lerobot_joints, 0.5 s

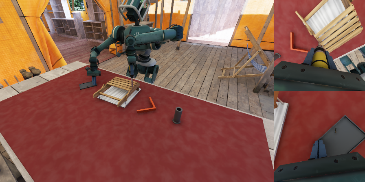R joints 49 40 -62 100 -130 69 23, 527 -144 18, 39 23 -89, 49 -87 -1, 2. L joints 119 49 -114 101 -73 85 1, 463 247 215, 1 0 -100, -71 -70 0, 34. Torso joints 331. Base. Camera 1087 734 598, -67 -48 -57, -57 82 -2
{"right_j1.pos": 49.0, "right_j2.pos": 39.9, "right_j3.pos": -61.6, "right_j4.pos": 100.1, "right_j5.pos": -129.8, "right_j6.pos": 69.0, "right_j7.pos": 23.0, "right_grip.pos": 2, "left_j1.pos": 118.8, "left_j2.pos": 49.4, "left_j3.pos": -114.4, "left_j4.pos": 100.8, "left_j5.pos": -72.5, "left_j6.pos": 85.0, "left_j7.pos": 1.3, "left_grip.pos": 31, "t1.pos": 331.4, "forward.pos": 0.0, "left.pos": 0.0, "turn_left.pos": 0.0}

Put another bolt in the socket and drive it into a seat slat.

{"right_j1.pos": 49.1, "right_j2.pos": 39.8, "right_j3.pos": -61.6, "right_j4.pos": 100.0, "right_j5.pos": -129.7, "right_j6.pos": 69.1, "right_j7.pos": 23.0, "right_grip.pos": 3, "left_j1.pos": 118.5, "left_j2.pos": 49.4, "left_j3.pos": -114.5, "left_j4.pos": 100.9, "left_j5.pos": -72.7, "left_j6.pos": 84.6, "left_j7.pos": 1.3, "left_grip.pos": 0, "t1.pos": 331.2, "forward.pos": 0.0, "left.pos": 0.0, "turn_left.pos": 0.0}
